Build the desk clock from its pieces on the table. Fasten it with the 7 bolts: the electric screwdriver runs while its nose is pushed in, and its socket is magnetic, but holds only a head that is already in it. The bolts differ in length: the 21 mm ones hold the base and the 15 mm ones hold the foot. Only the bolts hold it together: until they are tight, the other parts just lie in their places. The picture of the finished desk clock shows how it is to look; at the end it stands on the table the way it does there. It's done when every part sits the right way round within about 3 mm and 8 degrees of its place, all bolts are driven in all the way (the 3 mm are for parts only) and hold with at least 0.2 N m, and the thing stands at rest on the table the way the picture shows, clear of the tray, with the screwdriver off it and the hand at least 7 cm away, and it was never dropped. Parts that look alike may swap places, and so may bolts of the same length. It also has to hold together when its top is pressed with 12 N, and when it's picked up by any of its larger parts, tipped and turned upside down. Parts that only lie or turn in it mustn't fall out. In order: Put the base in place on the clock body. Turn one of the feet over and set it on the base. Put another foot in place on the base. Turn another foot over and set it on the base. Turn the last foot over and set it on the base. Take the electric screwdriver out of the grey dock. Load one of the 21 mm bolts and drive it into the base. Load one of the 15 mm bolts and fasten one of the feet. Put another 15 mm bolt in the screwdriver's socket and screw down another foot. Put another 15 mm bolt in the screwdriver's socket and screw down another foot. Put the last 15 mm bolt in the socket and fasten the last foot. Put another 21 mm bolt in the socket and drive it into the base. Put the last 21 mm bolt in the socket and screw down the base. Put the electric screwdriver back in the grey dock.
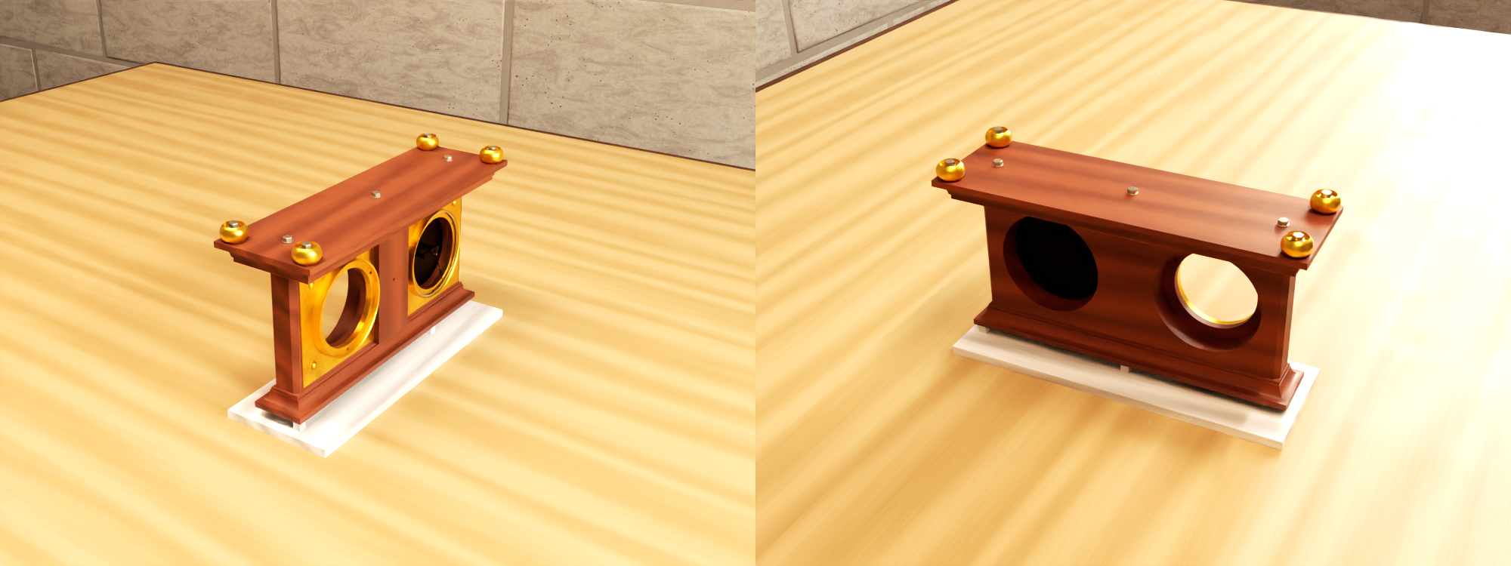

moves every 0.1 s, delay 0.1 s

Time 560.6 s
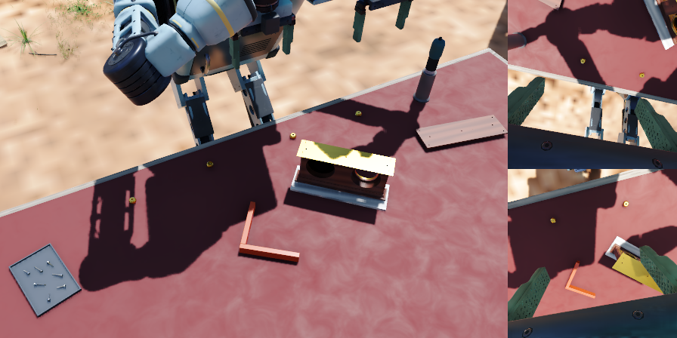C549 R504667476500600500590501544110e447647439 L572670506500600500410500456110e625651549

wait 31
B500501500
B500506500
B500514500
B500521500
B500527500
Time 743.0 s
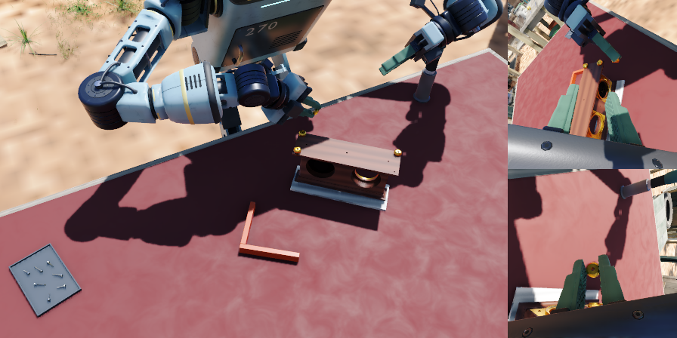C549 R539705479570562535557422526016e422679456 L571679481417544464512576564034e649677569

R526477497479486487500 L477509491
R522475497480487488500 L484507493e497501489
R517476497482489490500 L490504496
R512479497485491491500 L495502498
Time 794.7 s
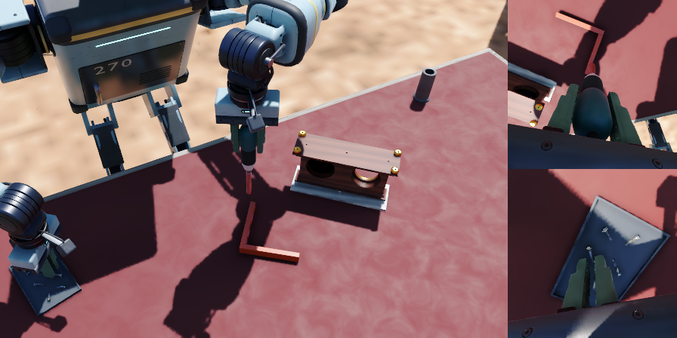C549 R394739388499600501481500402008e323674416 L497679420501600499400501507034e534631487

R502506500
R501505500
R500504500
R500503500
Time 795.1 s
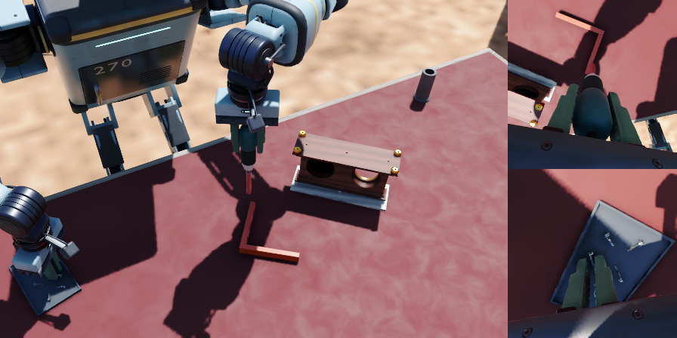C549 R395741388500600501481500402008e324675416 L497679420501600499400501507034e534631487

R500502500
R500502500
R500502500
R500502500
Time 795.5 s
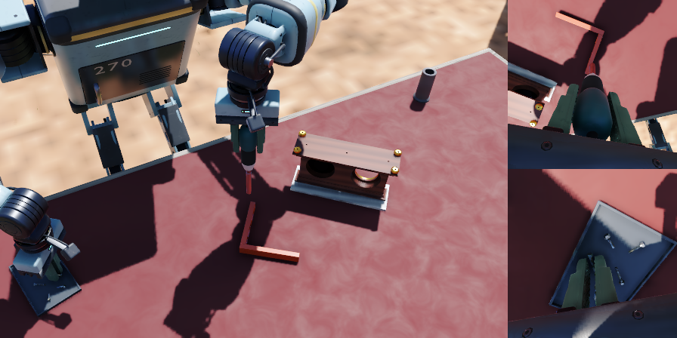C549 R395742388499600500481500402008e324675416 L497679420501600499400501507034e534631487

R500500500
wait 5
R500500500500500500492
hold
hold
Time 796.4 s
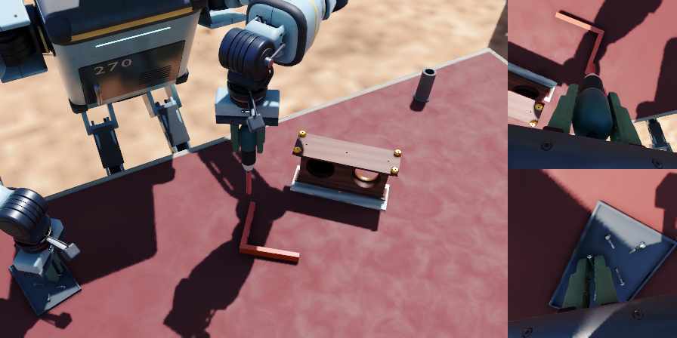C549 R395742388500600500481500402002e324675416 L497679420501600499400501507034e534631487

hold
hold
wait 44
R500498500
R499494500
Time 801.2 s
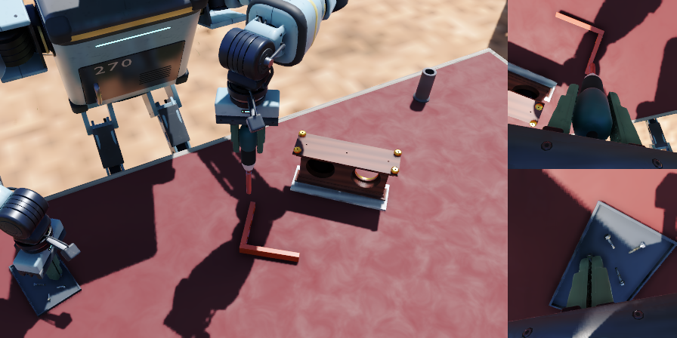C549 R395742388499600500481500402002e324675416 L497679420501600499400501507034e534631487

R501487501500500499500
R506480503501499497500
R515478506503497494500
R528480509505495489500
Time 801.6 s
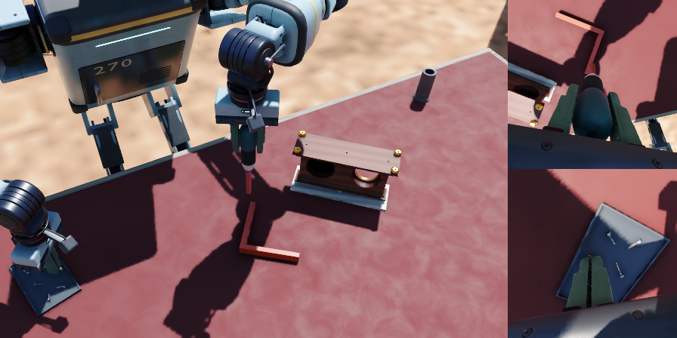C549 R397736389503600501483502402002e323673416 L497679420501600499400501507034e534631487

R538485512507493486500
R543489514507492484500
R545491515506492482500
R545493515506493482500e512507495
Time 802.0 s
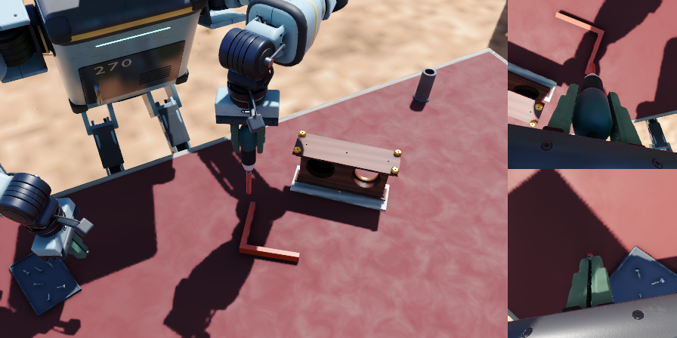C549 R413729394523596513495514401002e327674414 L497679420501600499400501507034e534631487

R545494514505493482500
R545494514504493482500
R545494515504493482500
R545495515504493481500
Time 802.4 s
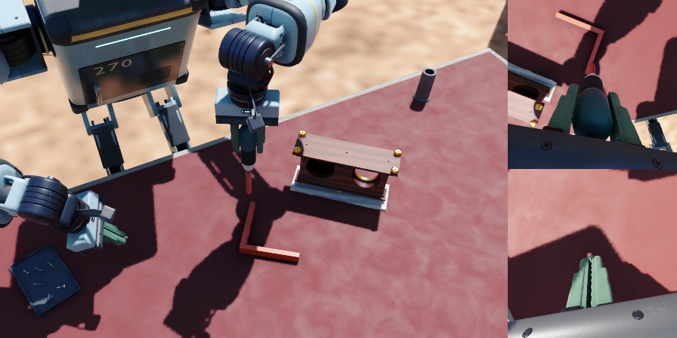C549 R433727401546586524511521403002e334679412 L497679420501600499400501507034e534631487

R545496515504494481500
R545496515503495481500
R544494514503495481500
R544494514502495481500
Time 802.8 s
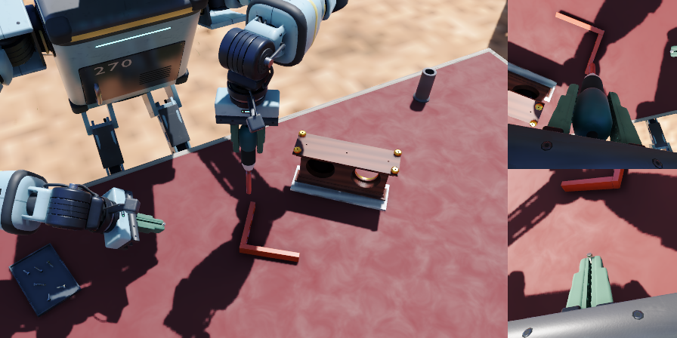C549 R453725408565568533526521406002e342687411 L497679420501600499400501507034e534631487

R544495513502496481500e525521503
R544495513502496481500
R543495514501496481500
R542495514501497480500
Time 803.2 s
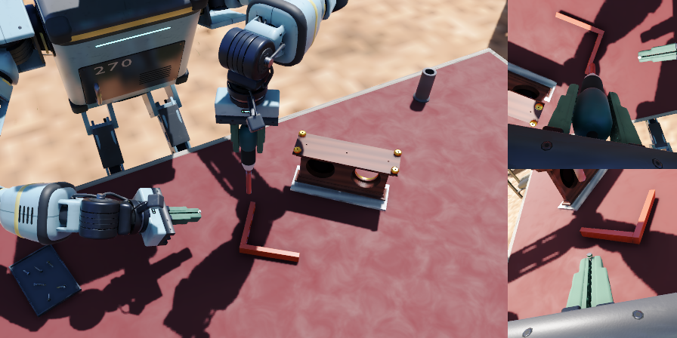C549 R473722414579546541538515409002e354697413 L497679420501600499400501507034e534631487

R540495513501498481500
R536496512501498483500
R530496510501499485500
R524496508501500488500
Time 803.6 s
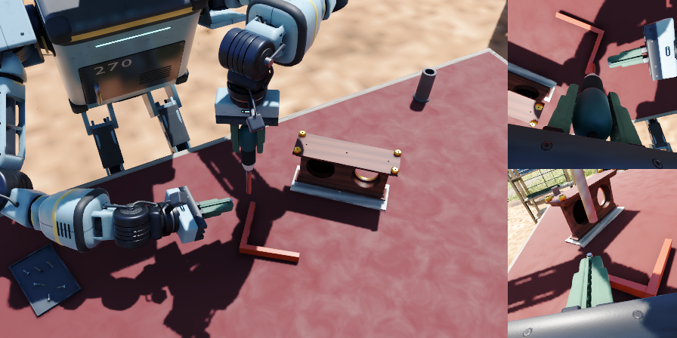C549 R489720419587522545545505411002e367710419 L497679420501600499400501507034e534631487

R518497506500500491500
R512498504500500493500
R506499502500500496500
R502500501
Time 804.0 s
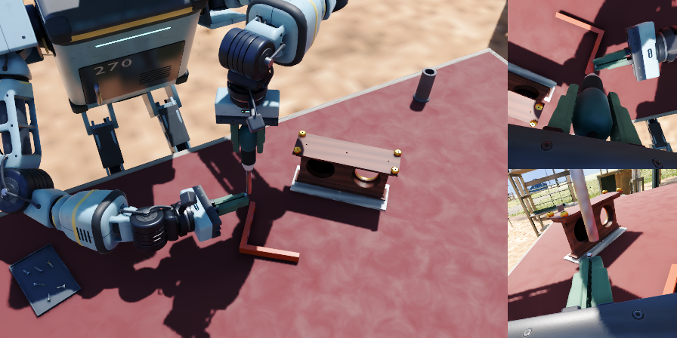C549 R496719422589510545545500411002e375716425 L497679420501600499400501507034e534631487

hold
R500499500
hold
hold
hold
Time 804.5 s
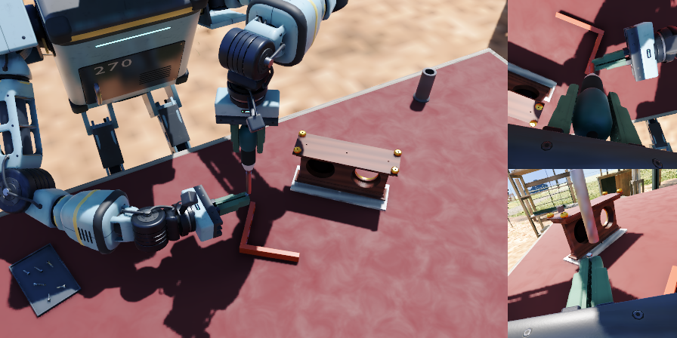C549 R497719422589510545545500411002e376716425 L497679420501600499400501507034e534631487

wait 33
L499501502500505500500
L498504504500512500500
L497507504500517500500
L498508504500518500500
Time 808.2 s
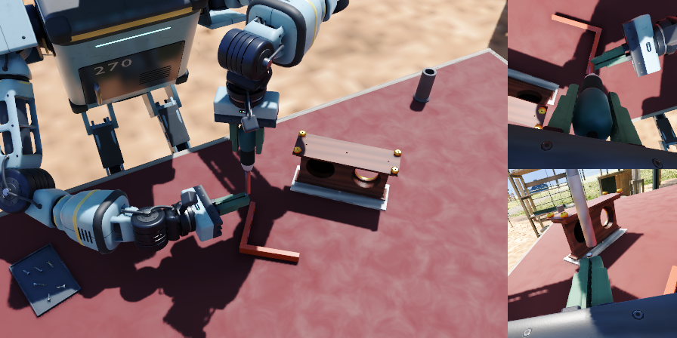C549 R497719422589510545545500411002e376716425 L497680421500600499402501519034e535632488

L499507503500518500500
L499503501500517500500
L499501501500517500500
L499501501500518500500
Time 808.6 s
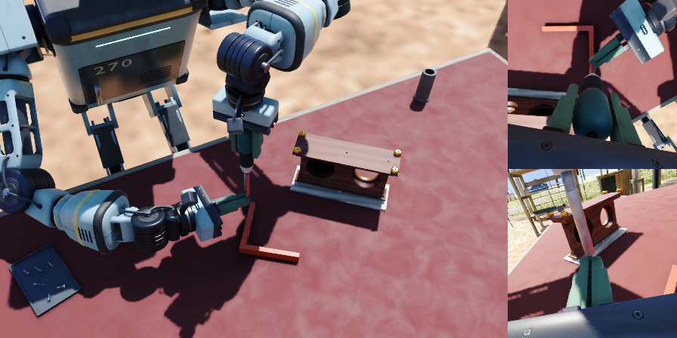C549 R497719422589510545545500411002e376716425 L496682422500600499410501544034e536635488

L500501501500518500500
L500500500500518500500
L499500498501518500500
L500501498501517500500
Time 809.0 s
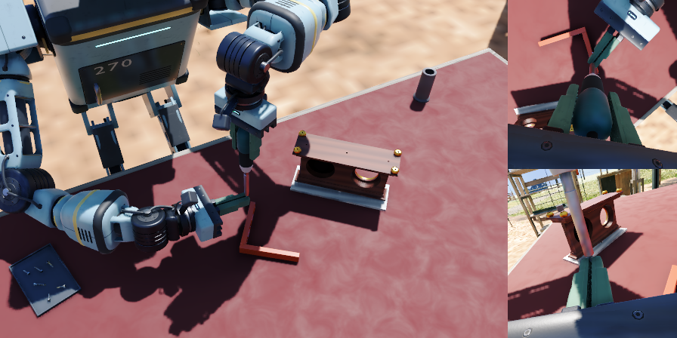C549 R497719422589510545545500411002e376716425 L496682422500600499426501568034e537636487

L500501499500517500500
L501500500499518500500
L502500501499518500500
L502500502499518500500
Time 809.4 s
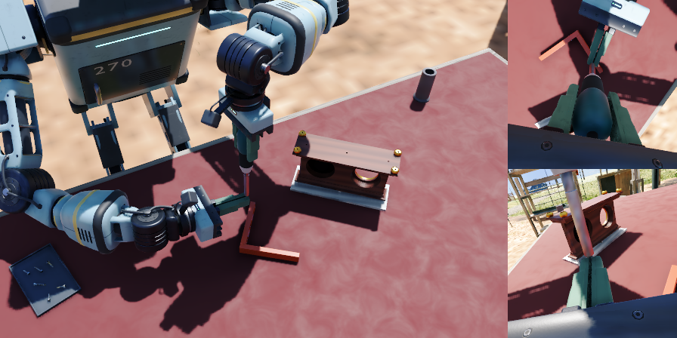C549 R497719422589510545545500411001e376716425 L496682421500600500447500585034e536638486

L502500500500518500500
L500500501500517499500
L499500501500517499500
L498499501500518499500
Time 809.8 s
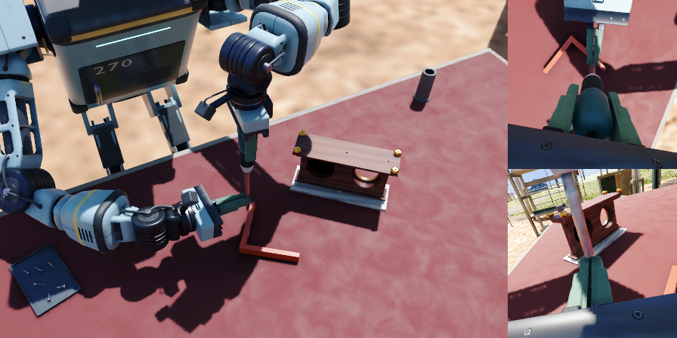C549 R497719422589510545545500411001e376716425 L496683422500600499472501596034e537640487

L499500500500518500500
L499499499500518500500
L499500499500517500500
L500500499500517500500
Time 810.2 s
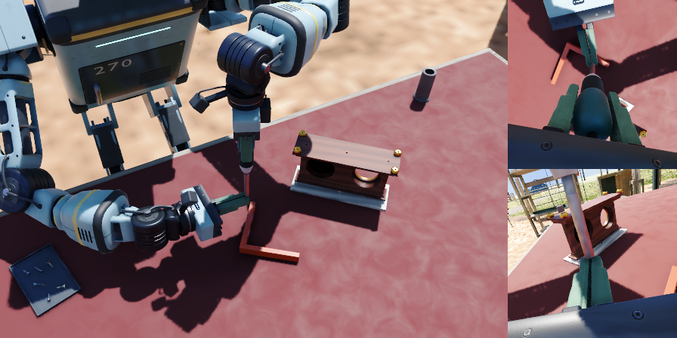C549 R497719422589510545545500411001e376716425 L496683422500600499499501600034e537641486

L502500499500518501500
L501500500500518500500
L501500501499518500500
L500500501499517500500
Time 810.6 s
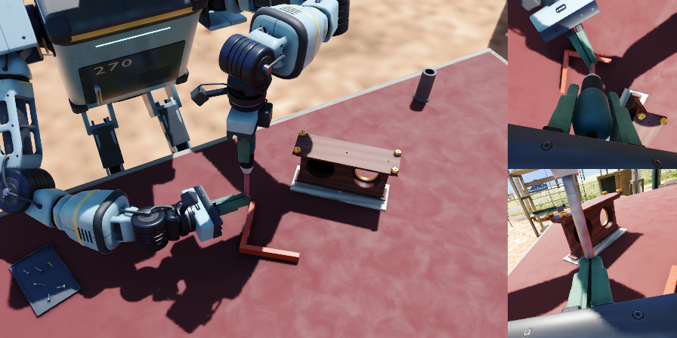C549 R497719422589510545545500411001e376716425 L496683422500600500526501596034e537643486

L501500500500512500500
L499500500500506499500
hold
hold
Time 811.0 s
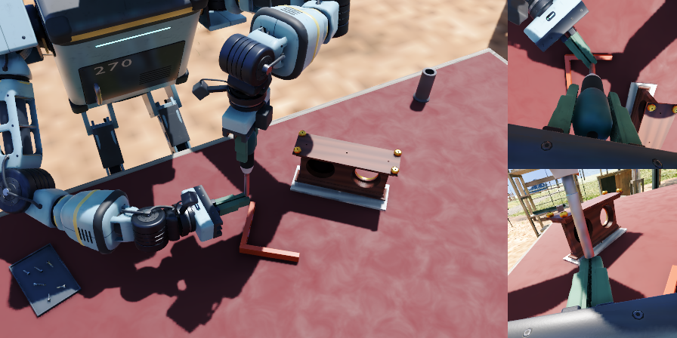C549 R497719422589510545545500411002e376716425 L496683422500600499541501591034e537644486

hold
Le494556484
hold
R500499500501500499500
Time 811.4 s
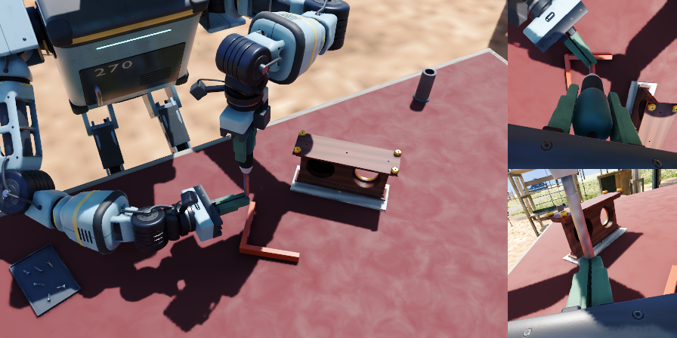C549 R496720422589511545545500411002e376717424 L496684422501600500541500591034e537650483

hold
hold
R500500500
hold
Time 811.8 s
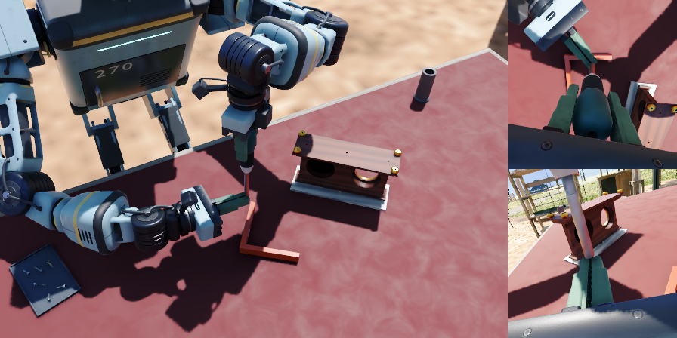C549 R497719422589510545545500411002e376718424 L496683422500600499540501591034e536657481

hold
hold
hold
hold
hold
L500500500
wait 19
R500500500500500500514
R500500500500500500511
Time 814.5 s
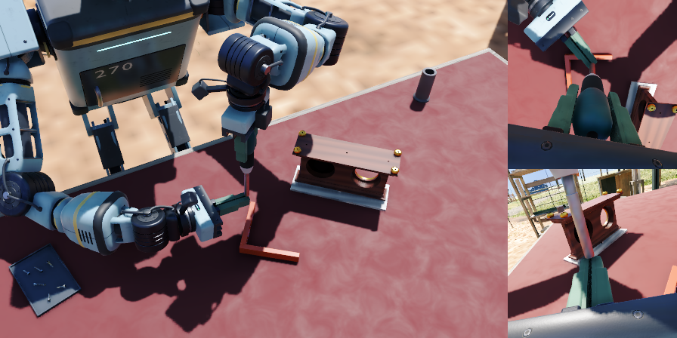C549 R497719422589510545545500411002e376718424 L496683422500600499540501591034e536657481

hold
hold
hold
R497500499 L500495500
R493499497 L501490500e500490501
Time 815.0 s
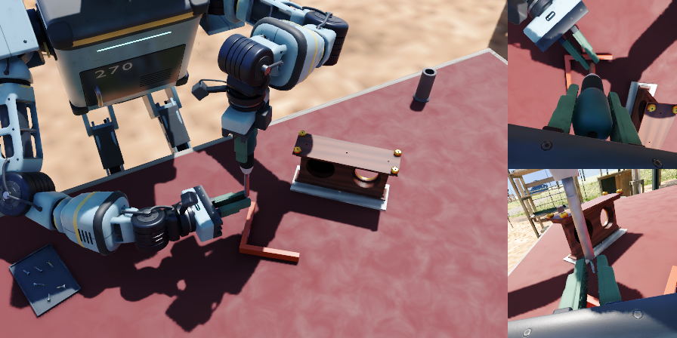C549 R497719422589510545545500411013e376718424 L496683422500600499540501591034e536658481

R485498493500500501500 L505483502500496500500e503480505
R477498490499500502497 L510478505500492500500e506472511
R469499486498500506506e473487491 L518476508500487500500e510469518
R463501484496500511500 L527478512500481500500e514470524
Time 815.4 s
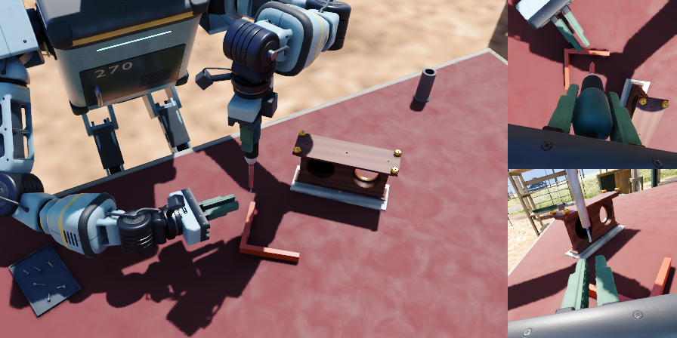C549 R489717418589512544545500411009e370717423 L499675423500600499533501594034e537650484

R459505484495500515500 L533483516500477500500e516476528
R459500482494500516500 L534482517499476500500e515474531
R457505484495500518500 L535487517501475500500e513478530
R457502483494501518500 L536486516500475500500e511481529
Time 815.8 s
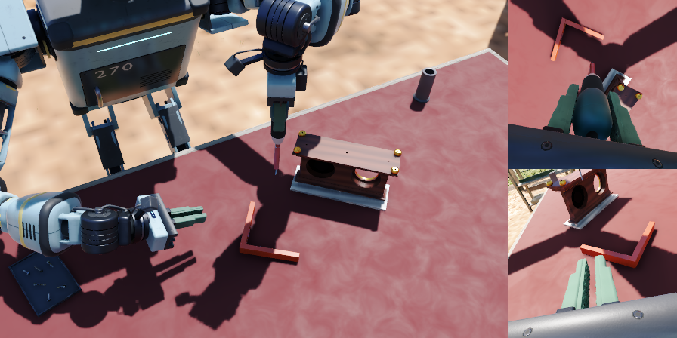C549 R471720410583536542544503410009e355707416 L514668430500600499498501600034e544638496

R457504483494501518500 L536489516500476500500
R458505482494501518500 L536491518500476500500
R458503482493501518500 L537491517500475500500e511498523
R456504483493501519500 L537493517500475500500
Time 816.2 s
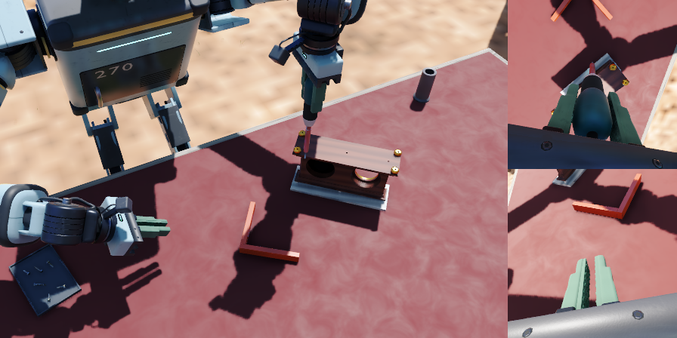C549 R452721403571561536541506409009e343695413 L530664437500600499461501592034e549634507

R456504483493501519500 L537494517500475500500
R457505483493502519500 L536497517500475500500
R457505482493502519500 L533501515500477500500e507502518
R457505483493502518500 L527507513500480499500
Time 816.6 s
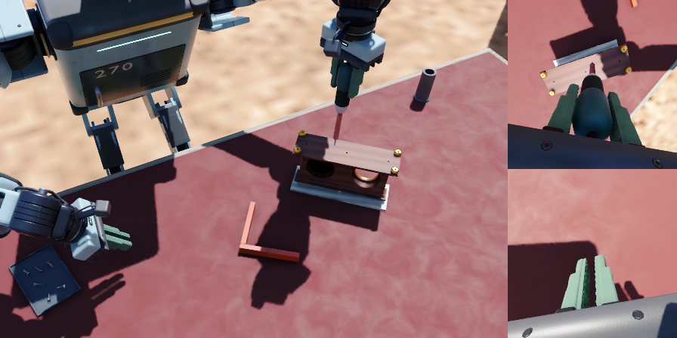C549 R433723395551582526536507407009e335685412 L546662445500600499429501571034e553634516

R456505483492502518500 L520512509500485500500
R456506483492502519500 L511518504501491500500
R457507483492502519500 L505517501
R457508483492503519500 L501512500
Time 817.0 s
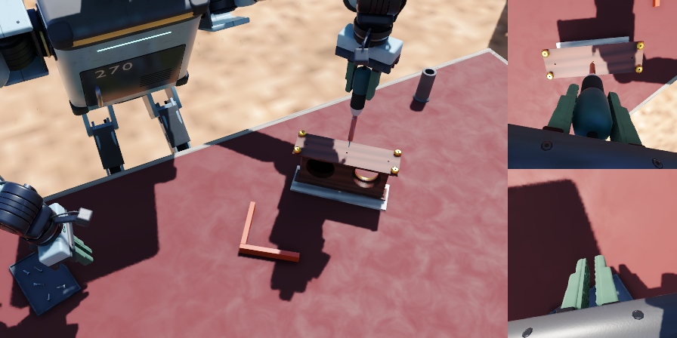C549 R414726387527595514531505405009e330679413 L553669448500600500417501556034e556637521

R461510484492502517500e494491502 L499506501
R467514487493502515500
R476517490495502511500 L500499500
R486519494497501507500
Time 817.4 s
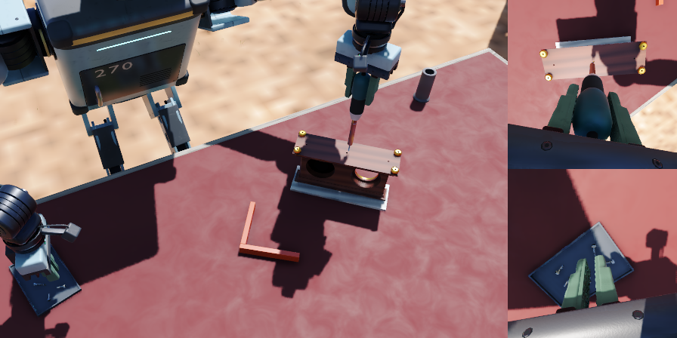C549 R398731381504600502527501404009e327676414 L553671449501600500417501556034e556639522

R494515497
R498511500
R499507501
R500502500
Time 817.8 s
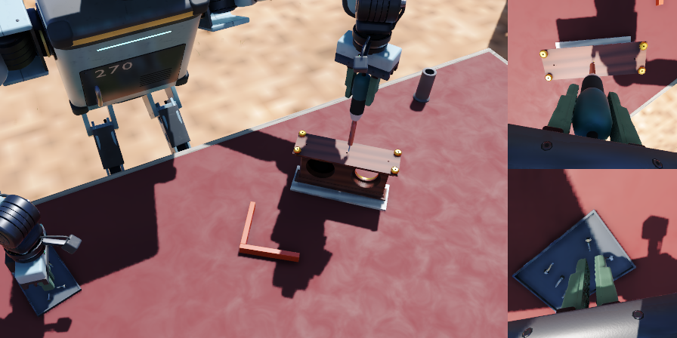C549 R395737380500600501526501404009e327678415 L553671448501600500417501556034e556639522

hold
hold
hold
hold
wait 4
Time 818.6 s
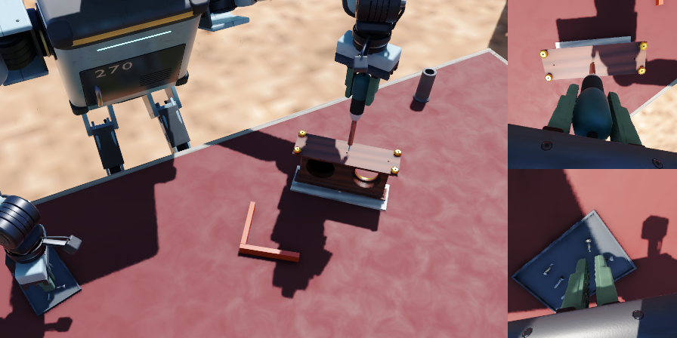C549 R395737379500600501526501404009e327678415 L553671448501600500417501556034e556639522

hold
hold
hold
hold
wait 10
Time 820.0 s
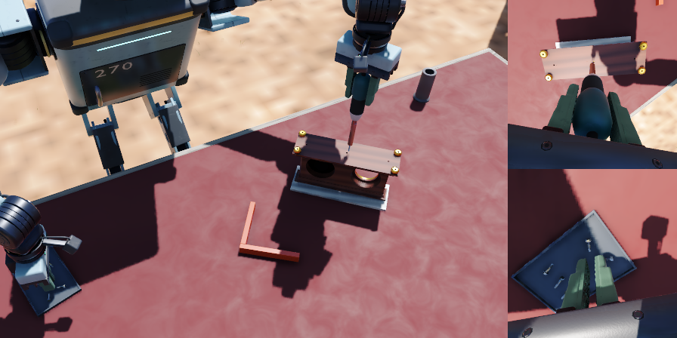C549 R395737379500600501526501404009e327678415 L553671448501600500417501556034e556639522

hold
hold
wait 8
L499500500
L499501500
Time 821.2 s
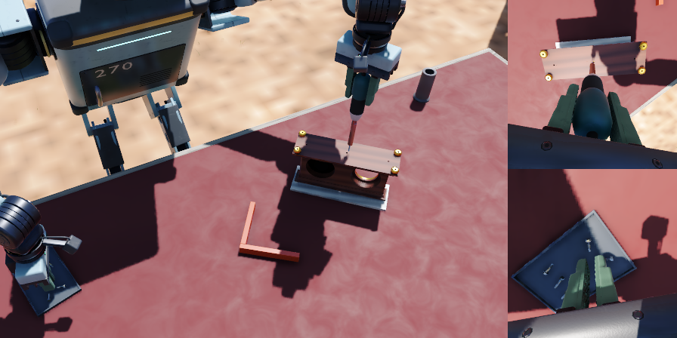C549 R395737379500600501526501404009e327678415 L553671448501600500417501556034e556639522

L498503501
L498505501
L499505501
L499503500
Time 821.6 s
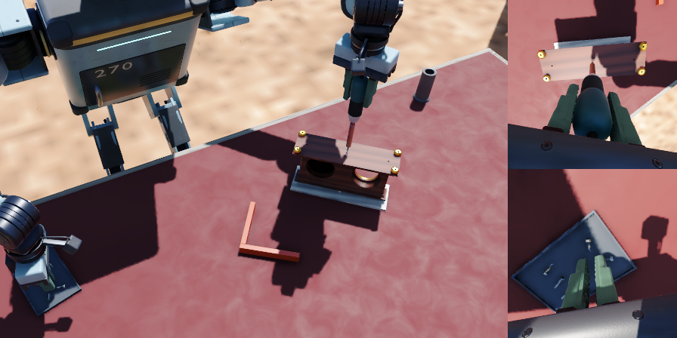C549 R395737379500600501526501404009e327678415 L553673449501600500417501556034e557639523

L498501500
L498500499
L500500498
L501501498
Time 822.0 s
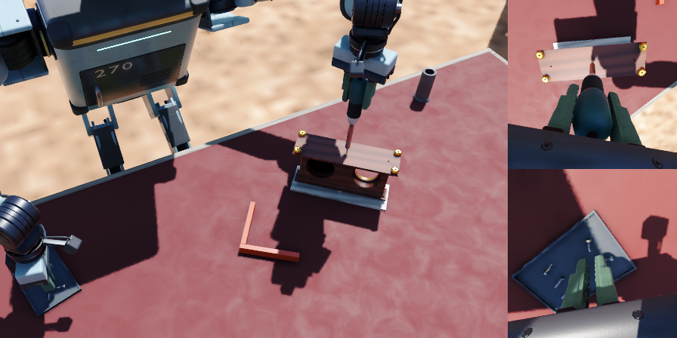C549 R395737379500600501526501404009e327678415 L552674448501600500417501556034e557640523

L502501499
L502500501
L501500503499499500500
L499500503
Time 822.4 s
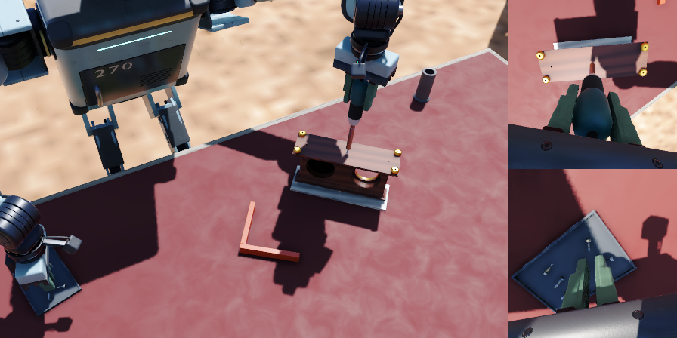C549 R395737379500600501526501404009e327678415 L553675448500600500417500556034e557640522

L499500502
L498500500
L498501499
L499501498
